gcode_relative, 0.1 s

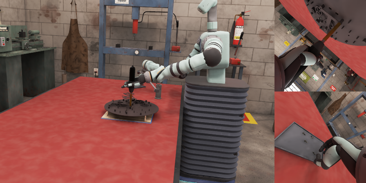R 528 -232 20, 0 0 -100, 47 -88 0, 3, tips 15 28 90, 15 51 92, 5 36 62. L 499 516 179, 63 76 -17, -72 65 23, 0, tips 14 -58 96, 17 -62 106, 4 -31 101. Base. Camera 215 1853 501, 16 -96 -25, -98 -17 5

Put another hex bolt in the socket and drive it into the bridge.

T1 G91 G1 X0.0 Y0.0 Z0.0 A0.0 B0.0 C0.0 S2.2
